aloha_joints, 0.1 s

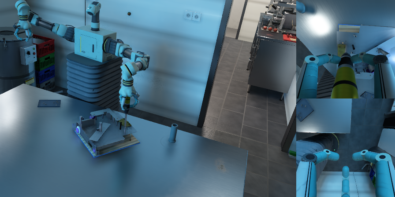R joints 123 68 -89 113 -126 150 -81, 354 -372 348, 0 1 -100, -34 -94 0, 36, tips 0 -26 133, 23 13 133, -22 13 133. L joints 100 65 -93 57 -134 122 -43, 483 610 205, -2 4 -100, 99 14 -1, 28, tips 0 22 131, 17 -12 132, -22 -10 132. Torso joints 308. Base. Camera 1734 1353 1025, -80 -39 -46, -49 86 11
[1.742, 1.134, -1.617, 0.989, -2.341, 2.127, -0.748, 0.20, 0.000, 0.022, 0.131, 0.017, -0.012, 0.132, -0.022, -0.010, 0.132, 2.153, 1.193, -1.557, 1.981, -2.202, 2.620, -1.419, 0.25, 0.000, -0.026, 0.133, 0.023, 0.013, 0.133, -0.022, 0.013, 0.133, 0.308, 0.000, 0.000, 0.000]

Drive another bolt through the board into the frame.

[1.700, 1.135, -1.605, 0.984, -2.321, 2.089, -0.733, 0.10, 0.000, 0.007, 0.121, -0.004, 0.002, 0.114, 0.001, 0.000, 0.114, 2.151, 1.186, -1.556, 1.977, -2.202, 2.620, -1.415, 0.25, 0.000, -0.026, 0.133, 0.023, 0.014, 0.133, -0.022, 0.013, 0.133, 0.308, 0.000, 0.000, 0.000]
